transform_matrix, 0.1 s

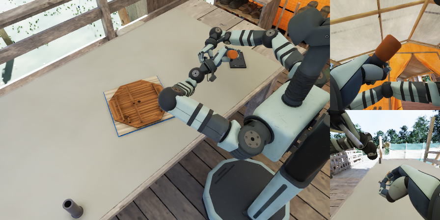R 500 -85 167, -71 44 -55, 34 90 28, 0, tips 14 34 91, 16 44 92, 5 36 59, -8 35 52. L 337 -81 332, -66 -74 -8, -38 43 -82, 0, tips 29 -54 86, 16 -31 59, 5 -30 58, -8 -28 52. Base. Camera -72 676 994, 48 -39 -79, -66 -75 -4
right matrix: -0.611 0.343 -0.714 0.500 -0.009 0.898 0.440 -0.085 0.792 0.275 -0.545 0.167; gripper: 0.000; thumb: 0.014 0.034 0.091; index: 0.016 0.044 0.092; middle: 0.005 0.036 0.059; ring: -0.008 0.035 0.052
left matrix: -0.642 -0.383 -0.664 0.337 0.510 0.433 -0.743 -0.081 0.572 -0.816 -0.083 0.332; gripper: 0.000; thumb: 0.029 -0.054 0.086; index: 0.016 -0.031 0.059; middle: 0.005 -0.030 0.058; ring: -0.008 -0.028 0.052
base: 0.000 0.000 0.000

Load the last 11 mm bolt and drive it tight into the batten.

right matrix: -0.611 0.343 -0.714 0.500 -0.009 0.898 0.439 -0.084 0.792 0.275 -0.545 0.167; thumb: 0.014 0.035 0.090; index: 0.016 0.043 0.091; middle: 0.005 0.037 0.058; ring: -0.008 0.035 0.051
left matrix: -0.695 -0.349 -0.629 0.334 0.433 0.496 -0.753 -0.083 0.575 -0.795 -0.194 0.309; gripper: 0.001; thumb: 0.027 -0.058 0.084; index: 0.018 -0.038 0.047; middle: 0.005 -0.039 0.047; ring: -0.009 -0.038 0.045
